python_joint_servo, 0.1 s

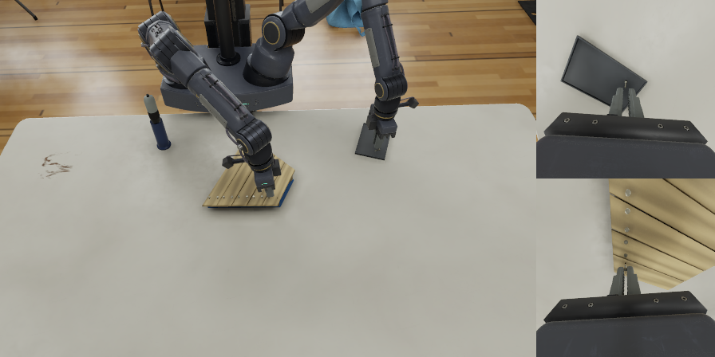R joints -26 76 12 48 -24 65 -53, 563 148 65, -1 14 -99, -100 -9 -1, 5. L joints 45 29 4 100 -27 40 -104, 362 491 42, -1 0 -100, 99 15 -1, 9. Torso joints 478. Base. Camera 1290 173 1011, -63 -2 -77, 1 100 -4
right.servo_j([-0.461, 1.331, 0.204, 0.838, -0.414, 1.126, -0.930])
right.gripper.move(0.005)
left.servo_j([0.789, 0.510, 0.075, 1.750, -0.471, 0.699, -1.807])
left.gripper.move(0.009)
torso.move(0.478)
base.move(0.000, 0.000, 0.000)

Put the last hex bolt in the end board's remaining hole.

right.servo_j([-0.458, 1.337, 0.203, 0.840, -0.415, 1.118, -0.931])
right.gripper.move(0.000)
left.servo_j([0.788, 0.510, 0.074, 1.750, -0.471, 0.700, -1.806])
left.gripper.move(0.010)
